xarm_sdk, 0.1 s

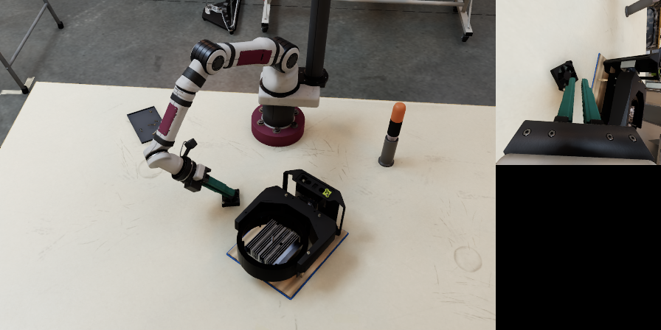R 323 -123 51, -14 71 -69, 30 69 65, 12. Camera 1338 30 1267, -68 -6 -73, -9 100 0
arm.set_servo_cartesian([322.9, -122.8, 50.9, 136.6, -18.2, 172.9])
arm.set_gripper_position(128)

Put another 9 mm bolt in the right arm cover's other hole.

arm.set_servo_cartesian([323.0, -122.1, 51.8, 141.8, -8.8, 188.5])
